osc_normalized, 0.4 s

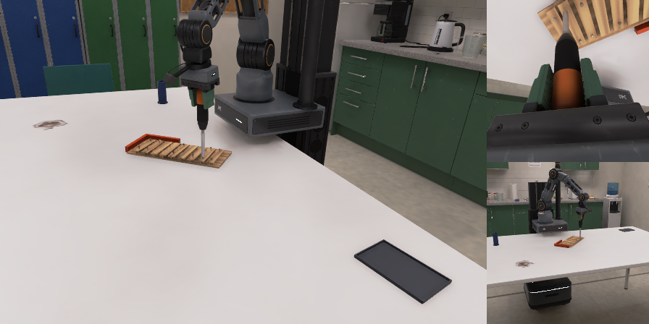R 361 246 193, -13 -7 -99, 52 -86 0, 33. Base. Camera 726 1208 469, -42 -81 -41, -89 45 3

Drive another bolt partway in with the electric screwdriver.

[0.000, 0.000, 0.000, 0.000, 0.000, 0.000, 1.00, 0.000, 0.000, 0.000]
